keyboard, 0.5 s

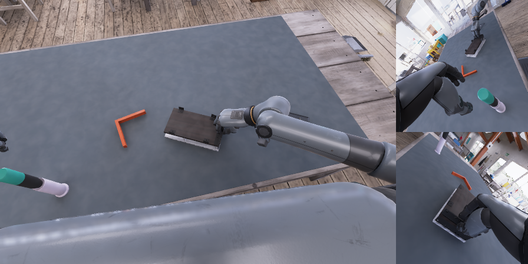R 96 624 323, -11 99 7, -95 -13 28, 0, tips 17 40 123, 24 54 125, 6 55 125, -14 43 56. L -506 409 150, 0 100 0, -74 0 -68, 55, tips 17 -11 123, 27 -82 125, 6 -83 124, -16 -83 121. Base. Camera 689, 0 89 46, 100 0 0

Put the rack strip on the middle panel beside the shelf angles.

R> w1 k2 q1 j1
